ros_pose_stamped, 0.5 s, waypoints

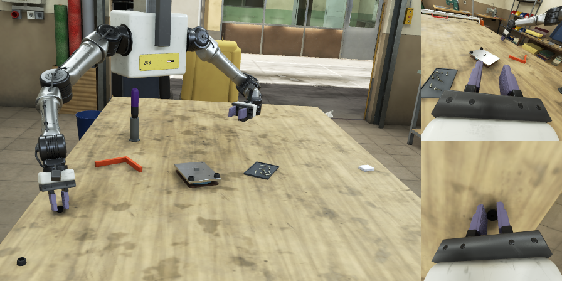R 569 -662 20, 34 -5 -94, -16 -99 0, 22. L 452 138 179, 34 -94 0, -94 -34 0, 35. Base. Camera 1745 -1113 633, -72 62 -31, 64 77 6
right_pose: {position: {x: 0.5692, y: -0.6615, z: 0.0204}, orientation: {x: 0.981, y: -0.079, z: 0.175, w: 0.013}}
right_gripper: {position: 0.0217}
left_pose: {position: {x: 0.4522, y: 0.1383, z: 0.1791}, orientation: {x: 0.579, y: -0.404, z: 0.579, w: 0.407}}
left_gripper: {position: 0.0347}
base: {forward: 0.0000, left: 0.0000, turn_left: 0.000}

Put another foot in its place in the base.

right_pose: {position: {x: 0.5693, y: -0.6612, z: 0.0323}, orientation: {x: 0.981, y: -0.079, z: 0.174, w: 0.013}}
right_gripper: {position: 0.0000}
left_pose: {position: {x: 0.4579, y: 0.1380, z: 0.1786}, orientation: {x: 0.565, y: -0.424, z: 0.565, w: 0.427}}
base: {forward: 0.0001, left: 0.0000, turn_left: 0.000}
